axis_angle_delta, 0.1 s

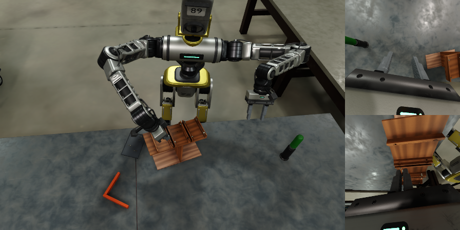R 501 -102 1013, -16 44 -88, -87 -48 -8, 6. L 408 291 1063, 42 0 -91, 0 -100 0, 50. Base. Camera 1067 -77 1880, -62 0 -78, -4 100 3

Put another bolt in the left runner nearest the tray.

right position: 0.8 0.9 -1.7; rotation: -0.32 0.50 -0.80 6.5; gripper: 0.0
left position: 0.0 0.0 0.0
base: 0.0 0.0 0.0
